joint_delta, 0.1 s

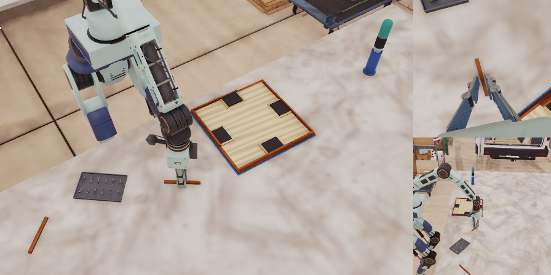R joints 11 53 7 91 -9 37 -52, 570 -54 22, 0 0 -100, -80 59 0, 19. Torso joints 355. Base. Camera 1208 -375 1099, -53 34 -78, 56 83 -1

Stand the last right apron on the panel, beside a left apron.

R500503500499500498500500 B500500500
